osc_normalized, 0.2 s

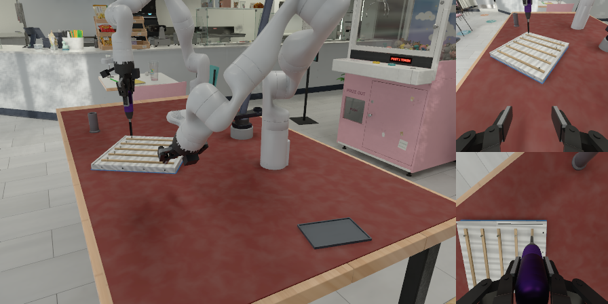R 457 -117 191, 0 2 -100, -55 -83 -2, 35. L 434 380 119, 0 -77 -64, -100 0 0, 60. Camera 730 1251 489, -44 -82 -36, -88 47 0

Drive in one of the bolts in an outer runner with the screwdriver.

[-0.001, -0.002, 0.000, 0.000, 0.000, 0.000, 0.99, 0.000, 0.000, 0.000, 0.000, 0.000, 0.000, -0.41]
